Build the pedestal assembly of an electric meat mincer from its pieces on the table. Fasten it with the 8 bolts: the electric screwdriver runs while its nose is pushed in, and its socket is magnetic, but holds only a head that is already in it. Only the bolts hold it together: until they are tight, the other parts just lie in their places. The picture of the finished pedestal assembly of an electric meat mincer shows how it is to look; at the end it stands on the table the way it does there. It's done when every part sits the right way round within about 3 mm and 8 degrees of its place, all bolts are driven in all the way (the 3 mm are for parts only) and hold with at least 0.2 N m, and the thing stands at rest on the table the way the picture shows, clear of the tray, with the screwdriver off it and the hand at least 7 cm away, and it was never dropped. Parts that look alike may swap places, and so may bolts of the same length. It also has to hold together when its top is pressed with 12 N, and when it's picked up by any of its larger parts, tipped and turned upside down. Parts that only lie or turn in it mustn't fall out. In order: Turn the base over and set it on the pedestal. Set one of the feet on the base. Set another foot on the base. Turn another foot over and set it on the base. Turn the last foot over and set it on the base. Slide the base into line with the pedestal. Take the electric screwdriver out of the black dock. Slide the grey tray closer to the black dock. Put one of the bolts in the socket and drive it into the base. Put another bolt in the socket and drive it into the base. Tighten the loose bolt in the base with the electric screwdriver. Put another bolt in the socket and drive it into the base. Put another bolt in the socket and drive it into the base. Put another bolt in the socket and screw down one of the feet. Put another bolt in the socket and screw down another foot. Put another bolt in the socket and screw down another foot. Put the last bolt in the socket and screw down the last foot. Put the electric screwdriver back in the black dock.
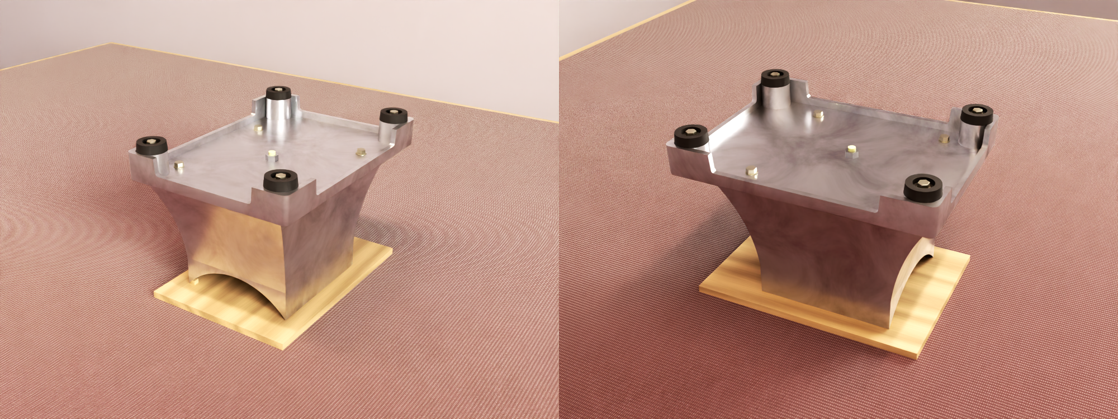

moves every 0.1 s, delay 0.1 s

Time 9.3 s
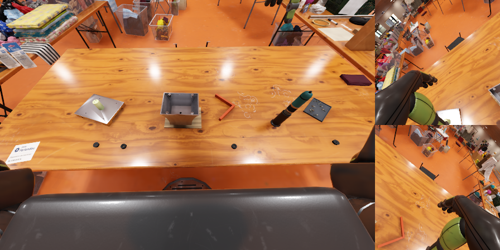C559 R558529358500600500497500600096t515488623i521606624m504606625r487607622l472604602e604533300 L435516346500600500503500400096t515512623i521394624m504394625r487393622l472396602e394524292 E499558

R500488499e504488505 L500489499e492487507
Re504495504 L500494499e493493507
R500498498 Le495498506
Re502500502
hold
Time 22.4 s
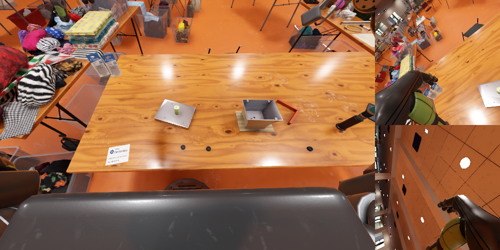C559 R556499375477509597440420494096t515488623i521606624m504606625r487607622l472604602e622551280 L435525346500600500503500400096t515512623i523394624m506394625r490460566l479461560e391532294 E499558

R491531498466494510500
R486535496467494504500e496500507
R485537493470495498500
R485539492473495493500e493500511
R487537490476495491500
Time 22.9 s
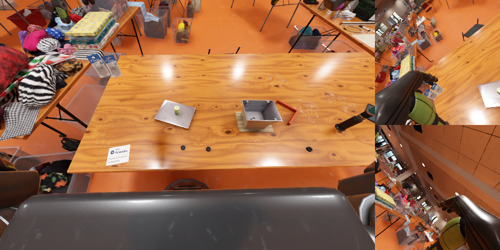C559 R551517373467556576447422534096t515488623i521606624m504606625r487607622l472604602e622549281 L435526346500600500503500400096t515512623i523394624m506394625r490460566l479461560e391531293 E499558

R488534488478495490500e491501513
R490532485480494489500
R492529483481494489500e491500512
R494526482483494489500
R495523481484494490500e492500511
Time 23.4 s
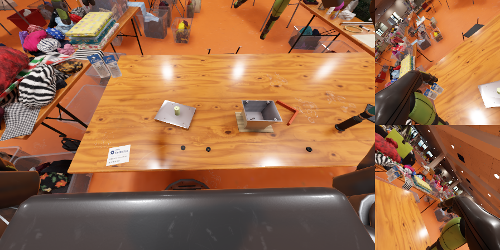C559 R545537365474586544430452554096t515488623i521606624m504606625r487607622l472604602e618550287 L435526346500600500503500400096t515512623i523394624m506394625r490460566l479461560e391532293 E499558

R497519480485494490500
R498516481487494491500e492500510
R499513482489494491500
R500512483490494492500
R500508484491495493500e494500507
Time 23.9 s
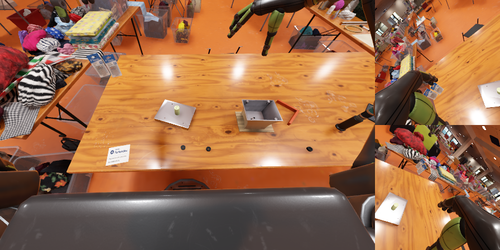C559 R545548354488598517418481554096t515488623i521606624m504606625r487607622l472604602e614549292 L435525346500600500503500400096t515512623i523394624m506394625r490460566l479461560e391531293 E499558

R501507486492496494500
R502505488493496495500
R501503490495497496500
R501502492496498497500
R501502494497498497500e496502504
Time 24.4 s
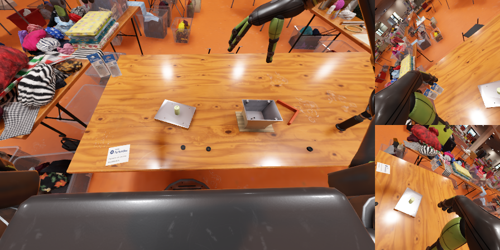C559 R546552347498600502413497548096t515488623i521606624m504606625r487607622l472604602e612548294 L435525346500600500503500400096t515512623i523394624m506394625r490460566l479461560e392531293 E499558

R500500496 Le499499500
Re498502502
R500498499
hold
hold
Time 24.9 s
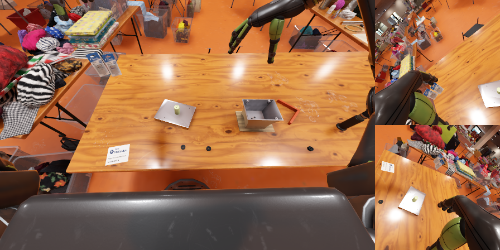C559 R546552346500600500412500547096t515488623i521606624m504606625r487607622l472604602e611548295 L435524346500600500503500400096t515512623i523394624m506394625r490460566l479461560e392531294 E499558

hold
hold
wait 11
L502504500e498500498
L505510501500501500500e495501496
L508518502500502500500e493502494
